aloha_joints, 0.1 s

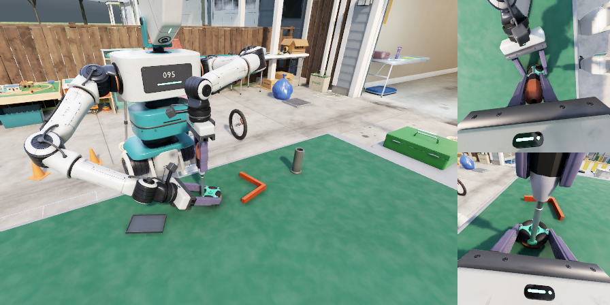R joints 56 42 -88 88 -44 37 -87, 442 -5 18, -1 89 -46, 100 0 -2, 77. L joints 105 4 -103 83 -73 80 -24, 441 -38 157, -1 0 -100, -99 17 1, 30. Torso joints 321. Base. Camera 1038 -371 583, -70 53 -48, 59 81 2
[1.831, 0.073, -1.802, 1.453, -1.281, 1.404, -0.418, 0.24, 0.983, 0.737, -1.533, 1.538, -0.766, 0.650, -1.527, 0.60, 0.321, 0.000, 0.000, 0.000]

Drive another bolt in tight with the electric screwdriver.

[1.840, 0.075, -1.794, 1.453, -1.273, 1.414, -0.420, 0.16, 0.982, 0.734, -1.538, 1.534, -0.770, 0.648, -1.528, 0.52, 0.321, 0.000, 0.000, 0.000]
